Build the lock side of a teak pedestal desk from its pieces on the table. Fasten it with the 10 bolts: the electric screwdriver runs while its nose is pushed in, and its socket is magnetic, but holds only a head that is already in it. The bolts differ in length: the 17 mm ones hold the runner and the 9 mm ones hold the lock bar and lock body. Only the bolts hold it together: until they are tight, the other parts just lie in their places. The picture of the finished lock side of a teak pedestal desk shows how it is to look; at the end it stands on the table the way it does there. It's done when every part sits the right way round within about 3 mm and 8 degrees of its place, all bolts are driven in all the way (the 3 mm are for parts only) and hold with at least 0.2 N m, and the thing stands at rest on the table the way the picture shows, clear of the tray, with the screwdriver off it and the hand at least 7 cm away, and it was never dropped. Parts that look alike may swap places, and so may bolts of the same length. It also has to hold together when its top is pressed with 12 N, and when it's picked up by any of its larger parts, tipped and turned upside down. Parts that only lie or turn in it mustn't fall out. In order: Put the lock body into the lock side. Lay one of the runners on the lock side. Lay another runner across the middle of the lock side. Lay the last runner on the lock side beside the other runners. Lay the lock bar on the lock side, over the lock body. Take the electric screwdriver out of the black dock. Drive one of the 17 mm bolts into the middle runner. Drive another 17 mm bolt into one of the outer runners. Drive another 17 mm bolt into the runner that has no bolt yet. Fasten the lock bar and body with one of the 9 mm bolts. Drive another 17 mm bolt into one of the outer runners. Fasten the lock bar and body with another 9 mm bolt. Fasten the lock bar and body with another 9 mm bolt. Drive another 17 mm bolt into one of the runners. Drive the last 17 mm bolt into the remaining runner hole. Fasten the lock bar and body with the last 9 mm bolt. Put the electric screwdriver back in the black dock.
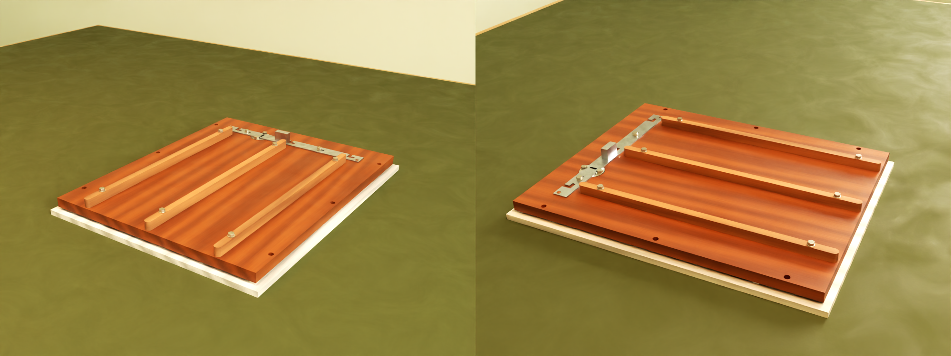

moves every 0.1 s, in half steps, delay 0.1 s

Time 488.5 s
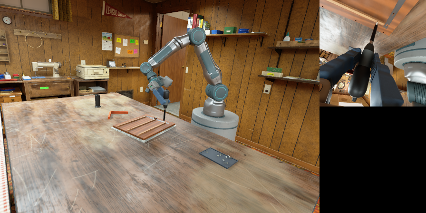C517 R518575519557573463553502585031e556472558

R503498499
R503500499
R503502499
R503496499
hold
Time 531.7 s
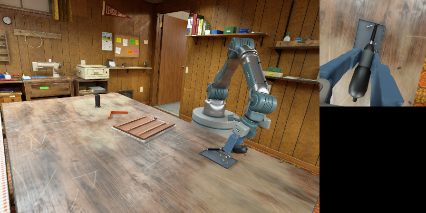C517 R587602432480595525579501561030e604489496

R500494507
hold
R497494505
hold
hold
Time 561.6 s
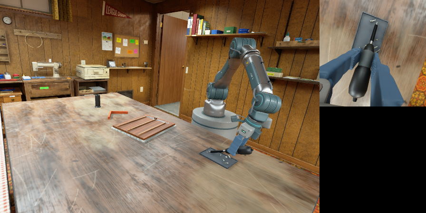C517 R591602430479595522573501568030e606488496

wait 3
R499498502
R498498503
R497498505
R497498508
R496496509
R494496508
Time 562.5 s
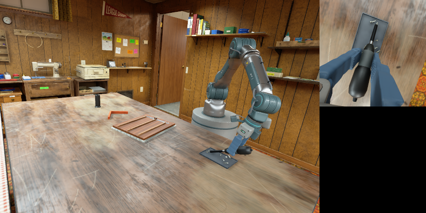C517 R590603430478595522573501568030e606488496

R493496510
R494498508
R496498507
R497496505
hold
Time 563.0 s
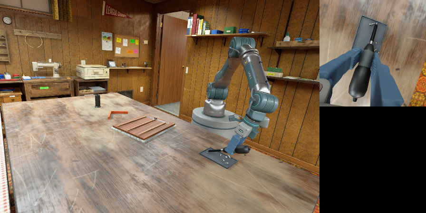C517 R589602432478595522573501568030e605487497

hold
hold
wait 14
R499496504
hold
R499496504
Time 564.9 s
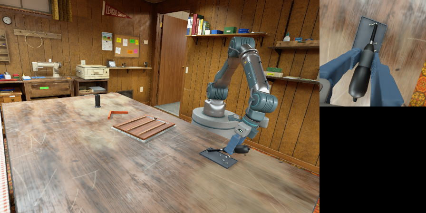C517 R588602432479595522573501568030e605487497

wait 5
R499498504
hold
hold
hold
hold
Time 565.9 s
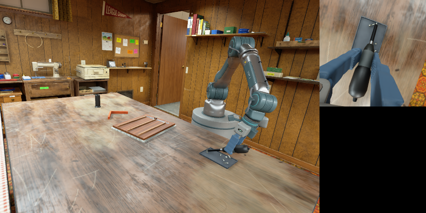C517 R588602432478595522573501569030e605487497

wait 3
R498496503
hold
R499494504
hold
R501494503
hold
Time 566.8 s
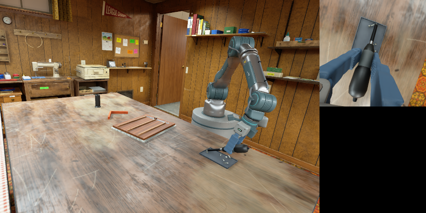C517 R588602433479595522573501568030e605487497

R498494503
hold
R498494506
R498494506
hold
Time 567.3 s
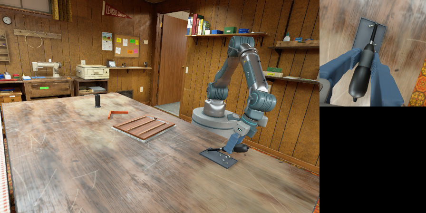C517 R588602433479596521573501569030e604486498

R497494505
hold
hold
hold
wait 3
R498496503502500504500
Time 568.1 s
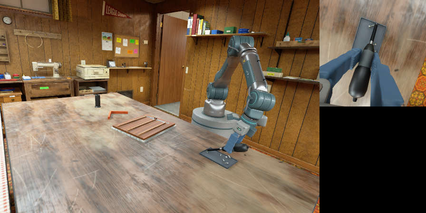C517 R588602433480596521573501568030e604486498

R497496501504500505500
R498496503
hold
R500494507
R500494507
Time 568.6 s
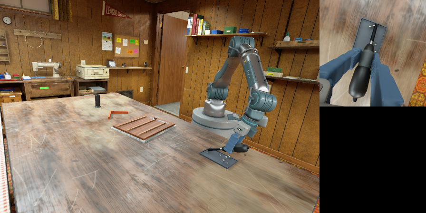C517 R588602433478595521573501569030e605486498

R500494507
R498494506
hold
R497494505
hold
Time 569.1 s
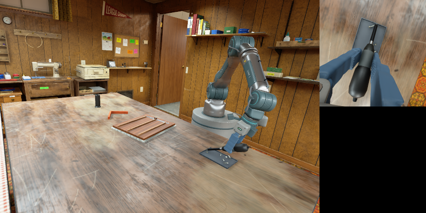C517 R588601433478595522573501569030e605486498

hold
hold
hold
R499496504
R501494503
R502494501
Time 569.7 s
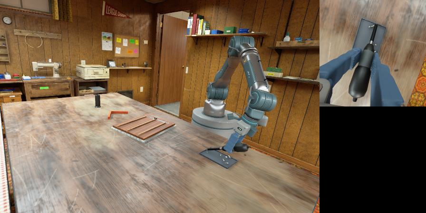C517 R588601433478595522573501569030e605486498

R503494499
R503494495
R504492493
R504490493
R503492492
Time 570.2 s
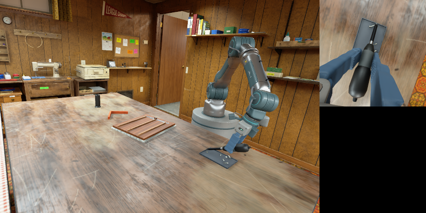C517 R588600431478595523573501568030e605487497

R500492493
R499494494
R499492497
R500494500
hold
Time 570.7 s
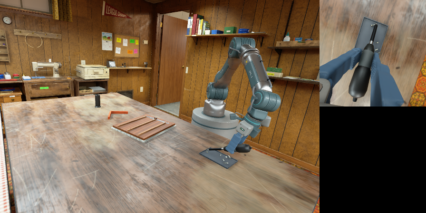C517 R589600430478595523573501568030e605488496

R499496502
hold
hold
hold
hold
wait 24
